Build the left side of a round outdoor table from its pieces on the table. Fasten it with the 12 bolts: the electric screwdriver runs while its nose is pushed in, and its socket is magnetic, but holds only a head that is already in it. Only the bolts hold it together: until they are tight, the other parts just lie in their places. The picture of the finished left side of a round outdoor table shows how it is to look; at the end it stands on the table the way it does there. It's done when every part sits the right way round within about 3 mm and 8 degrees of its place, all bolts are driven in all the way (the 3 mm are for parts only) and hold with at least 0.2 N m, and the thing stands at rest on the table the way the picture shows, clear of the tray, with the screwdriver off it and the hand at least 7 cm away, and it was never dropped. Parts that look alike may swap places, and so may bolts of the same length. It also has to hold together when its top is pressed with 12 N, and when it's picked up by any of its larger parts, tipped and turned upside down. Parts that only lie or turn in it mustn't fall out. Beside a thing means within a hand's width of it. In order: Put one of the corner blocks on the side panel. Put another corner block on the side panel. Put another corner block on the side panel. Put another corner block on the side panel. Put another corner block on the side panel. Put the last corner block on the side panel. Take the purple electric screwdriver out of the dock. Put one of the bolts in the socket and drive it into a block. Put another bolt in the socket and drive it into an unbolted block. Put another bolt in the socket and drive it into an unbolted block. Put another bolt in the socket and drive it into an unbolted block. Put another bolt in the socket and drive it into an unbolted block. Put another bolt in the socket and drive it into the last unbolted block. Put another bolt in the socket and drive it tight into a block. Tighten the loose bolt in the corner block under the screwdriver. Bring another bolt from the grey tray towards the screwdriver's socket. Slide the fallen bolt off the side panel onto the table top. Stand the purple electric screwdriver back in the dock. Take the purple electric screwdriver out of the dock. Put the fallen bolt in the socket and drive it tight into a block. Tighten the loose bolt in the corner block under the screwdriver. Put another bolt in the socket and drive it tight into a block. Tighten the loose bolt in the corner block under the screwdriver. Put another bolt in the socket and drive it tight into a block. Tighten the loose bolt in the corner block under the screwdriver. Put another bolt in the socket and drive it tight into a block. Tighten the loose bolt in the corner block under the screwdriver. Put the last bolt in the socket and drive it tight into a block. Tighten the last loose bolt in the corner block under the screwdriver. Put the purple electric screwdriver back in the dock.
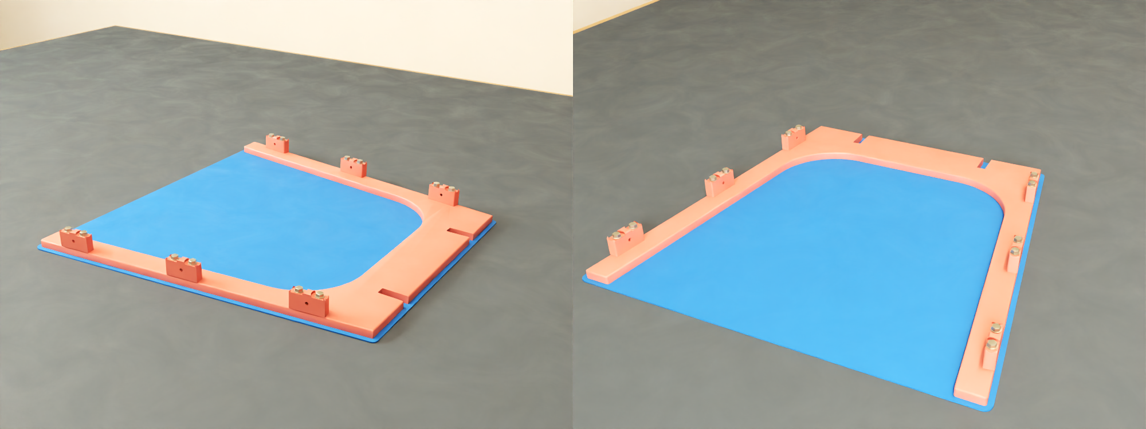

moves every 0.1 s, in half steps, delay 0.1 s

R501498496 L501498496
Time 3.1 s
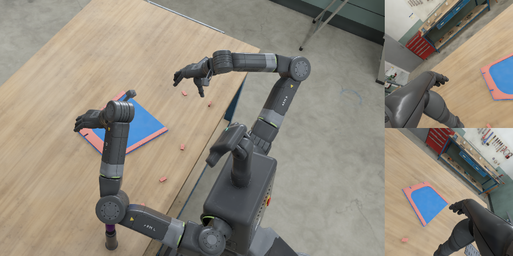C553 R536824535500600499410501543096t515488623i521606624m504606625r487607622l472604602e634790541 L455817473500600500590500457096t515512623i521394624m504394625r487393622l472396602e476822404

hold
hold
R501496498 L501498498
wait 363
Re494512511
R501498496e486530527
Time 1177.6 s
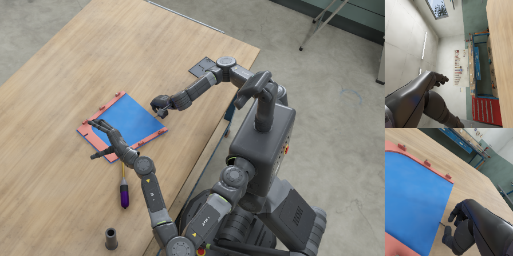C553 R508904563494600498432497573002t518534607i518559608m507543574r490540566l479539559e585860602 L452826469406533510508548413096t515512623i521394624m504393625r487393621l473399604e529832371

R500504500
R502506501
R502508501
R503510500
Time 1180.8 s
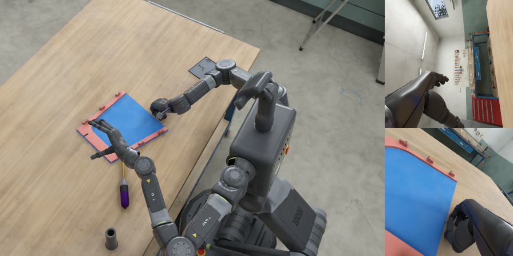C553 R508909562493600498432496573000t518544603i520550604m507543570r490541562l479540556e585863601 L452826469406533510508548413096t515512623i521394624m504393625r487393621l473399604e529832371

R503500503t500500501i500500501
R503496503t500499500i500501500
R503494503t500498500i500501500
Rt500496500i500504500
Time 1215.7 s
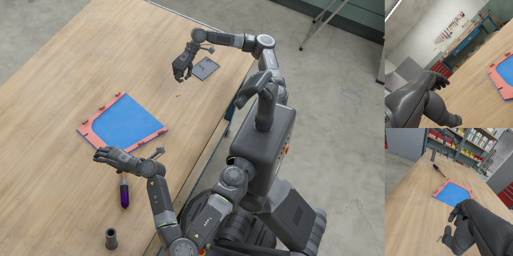C553 R536876593509597476423491437002t518534606i518559608m506543574r490540566l479539559e624838619 L467856464457589516577546456080t515501624i521406625m504406625r488405622l473404607e532833370

R521450499492564491500 L534578489501452457500
R521450499492564488500 L534580489496448458500
R520450498492560491500 L532574490493450464500
R518456497494554492500 L529566490492456468500e456514541
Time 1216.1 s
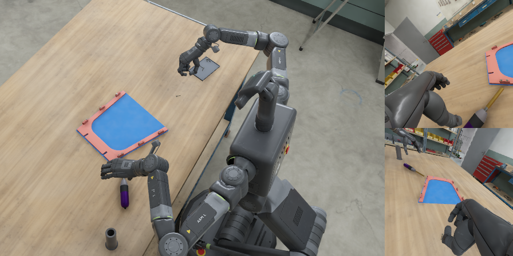C553 R539867593504595469405495470002t518534606i518559608m506543574r490540566l479539559e637833619 L473870461478597509595523482080t515501624i521406625m504406625r488405622l473404607e525835375

R515464497495544493500 L523552491493466474500
R510474498497534495500 L519536492495474481500
R507482498498524496500 L513524493496482486500
R507488498497514497500 L508514496496488492500
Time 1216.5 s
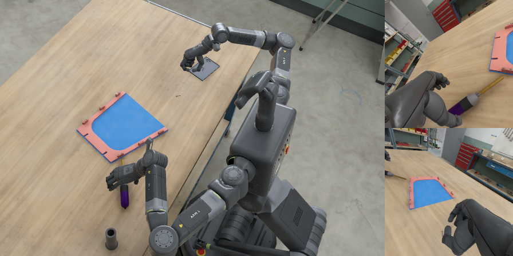C553 R542860593498594466400499504002t518534606i518559608m506543574r490540566l479539559e644831618 L479882459496600501600504508080t515501624i521406625m504406625r488405622l473404607e518838381

R504492498498508499500 L504506498498494496500
R503494500 L504502498500496497500
hold
hold
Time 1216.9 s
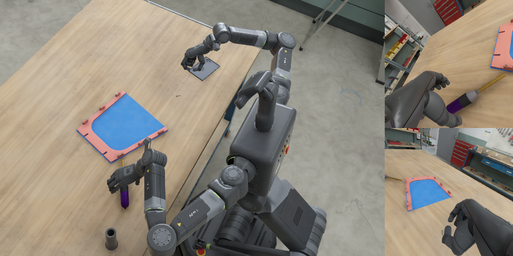C553 R543859593497594465400500509002t518534606i518559608m506543574r490540566l479539559e645831618 L480884459500600500599500513080t515501624i521406625m504406625r488405622l473404607e517839383

L500498500
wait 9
L501504498t500495500i500504500m500505500r500505500l500504502
L503512497
L501526496t500498500i500501500m500500499
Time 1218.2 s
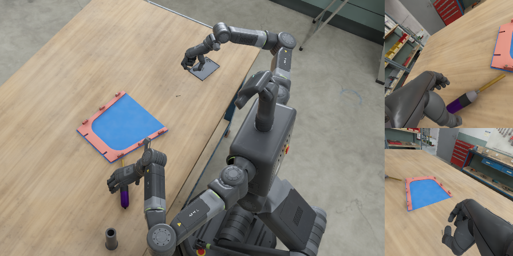C553 R543859593497594465400500509002t518534606i518559608m506543574r490540566l479539559e645831618 L480884459500600500599500513078t515500624i521407625m504407625r488406622l473405607e517839383

L499540494t500492500i500505500m500502499
L497544495t500484500i500509500m500504500
L498540496t501481499i500511500m500506500
L500526497t500505500i501497500m500500501
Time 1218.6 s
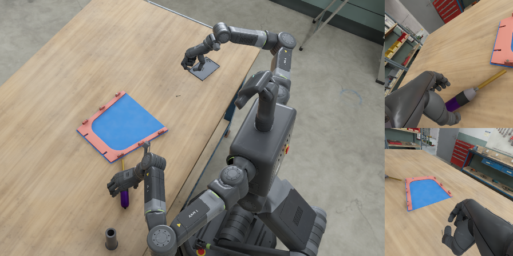C553 R543859593497594465400500509002t518534606i518559608m506543574r490540566l479539559e645831618 L480890458500600500599500513069t515494625i520411625m504410625r488410622l472408608e517841383

L501518498
L500510500m500497500
Li500498500
hold
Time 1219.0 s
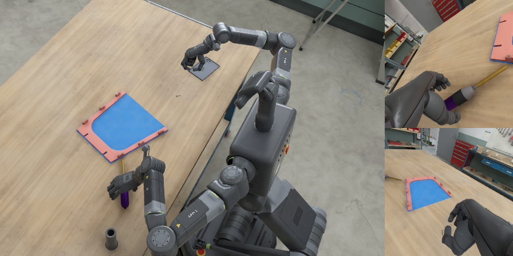C553 R543859593497594465400500509002t518534606i518559608m506543574r490540566l479539559e645831618 L479896458500600500599500513068t515494625i521411625m504411626r488410622l472408608e518842383

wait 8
L501502498
L500506500
L502510501
L502510501
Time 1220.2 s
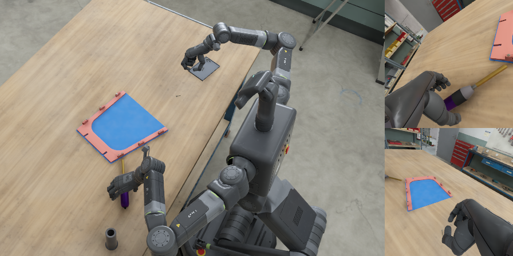C553 R543859593497594465400500509002t518534606i518559608m506543574r490540566l479539559e645831618 L479897458500600500599500513070t515496625i521411625m504411625r488410622l472408608e518843383

L503510500
L503510500
L503510500
L501510498
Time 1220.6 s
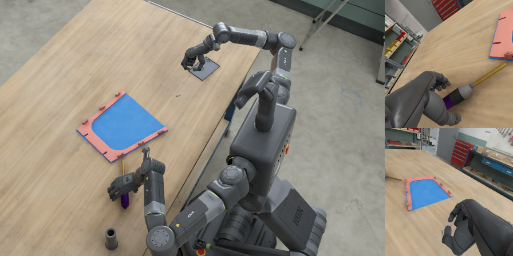C553 R543859593497594465400500509002t518534606i518559608m506543574r490540566l479539559e645831618 L479899458500600500599500513070t515496625i521411625m504411625r488410622l472408608e517844383

L501508498
L498506499500498500500
hold
L501500498
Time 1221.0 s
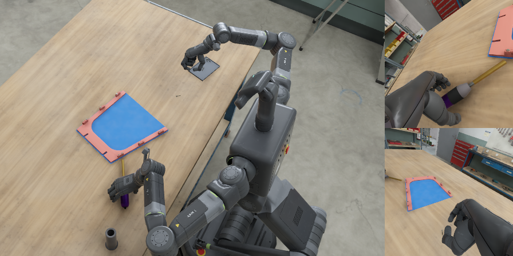C553 R543859593497594465400500509002t518534606i518559608m506543574r490540566l479539559e645831618 L479901458500600500599500513070t515496625i521411625m504411625r488410622l472408608e517844383

L501500498
L501502498
hold
hold
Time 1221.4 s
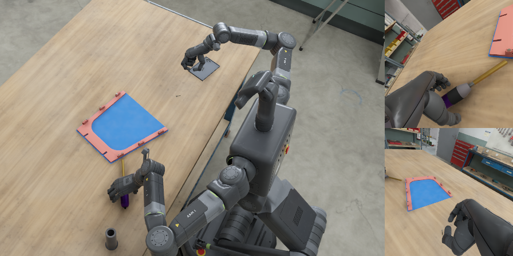C553 R543859593497594465400500509002t518534606i518559608m506543574r490540566l479539559e645831618 L479902458500600500599500514070t515496625i521411625m504411625r488410622l472408608e517845383

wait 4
Lm500501500l500502501
Lt500496500i500505500m500505500r500505500l500507501
Ll500506501
Lm500505500r500505500l500504500
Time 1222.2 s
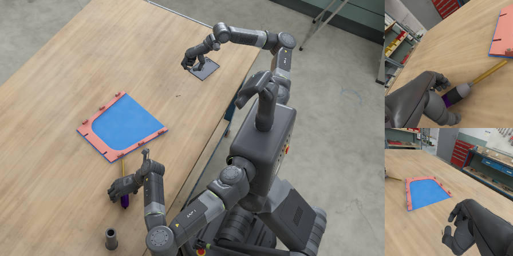C553 R543859593497594465400500509002t518534606i518559608m506543574r490540566l479539559e645831618 L479902458500600500599500514066t515494625i521413625m504413625r488412622l473413610e517845383

Lt500497500i500505500m500505500r500505500l499499499
Lt500497500i500505500m500505500r500505500l499497498
Lt500496500i500505500m500505500r500505500l499494498
Lt500496500i500505500m500505500r500505500l499492498
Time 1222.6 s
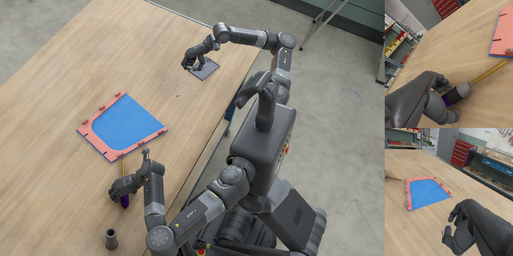C553 R543859593497594465400500509002t518534606i518559608m506543574r490540566l479539559e645831618 L479902458500600500599500514056t515490625i521419625m504419625r488418622l473418611e517845383

Lt500496500i500505500m500505500r500505500
Lt500496500i500505500m500505500r500505500
Lt500496500i500505500m500505500r500505500
Lt500496500i500505500m500505500r500505500
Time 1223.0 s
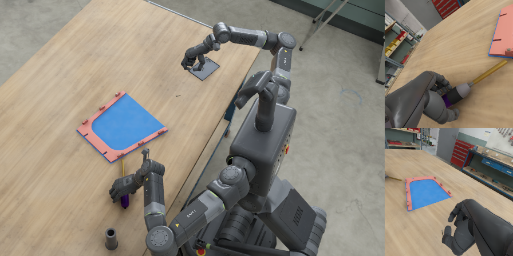C553 R543859593497594465400500509002t518534606i518559608m506543574r490540566l479539559e645831618 L479902458500600500599500514046t515486625i521425626m504425625r488424622l472410609e517845383

Lt500496500i500505500m500505500r500505500
Lt500495500i500505500m500505500r500505500
Lt500495500i500506500m500499500r500505500
Lt500495500i500500499m500499500r500505500
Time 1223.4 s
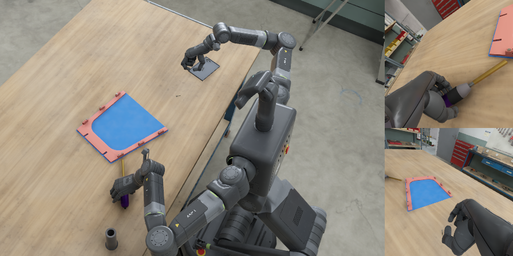C553 R543859593497594465400500509002t518534606i518559608m506543574r490540566l479539559e645831618 L479902458500600500599500514037t515482625i521430626m504430625r488429622l472410609e517845383

Lt500495500i500499500r500505500
Lt500499500r500499500
Lt501487497i500509499m500504499r500502499
Lt502475492i499516496m500507498r500504499l500501500
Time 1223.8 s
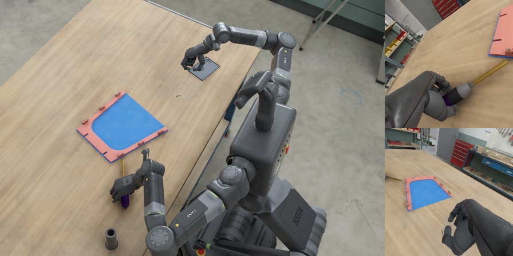C553 R543859593497594465400500509002t518534606i518559608m506543574r490540566l479539559e645831618 L479902458500600500599500513033t515478625i521430626m504429625r488431622l472410609e517845383

Lt503467488i499520494m500509497r500505499
Lr500505499
Li499521493m500509497r501506498l500502500
hold
